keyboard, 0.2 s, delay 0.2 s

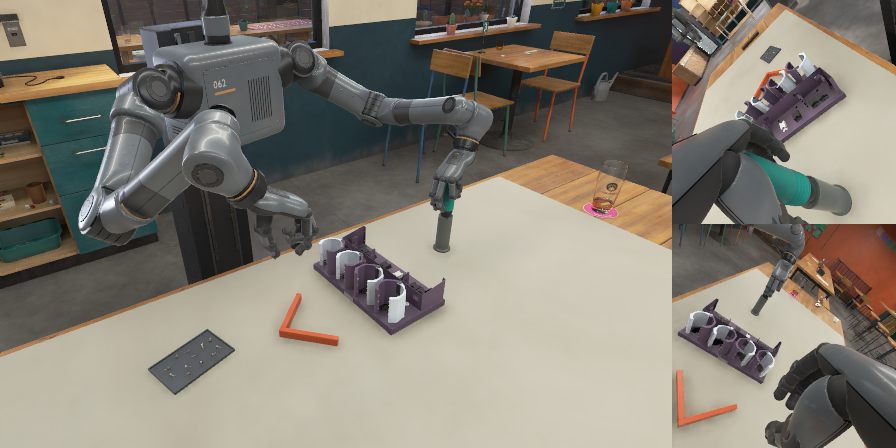R -91 438 658, 1 100 0, 88 -1 48, 23, tips 17 27 123, 25 66 125, 6 66 125, -13 40 67. L 295 575 1085, 15 99 -1, 72 -10 69, 66, tips 17 -5 124, 27 -88 124, 6 -88 124, -13 -40 66. Base. Camera 731, -1 51 86, 100 1 0

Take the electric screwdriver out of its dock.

L> f3
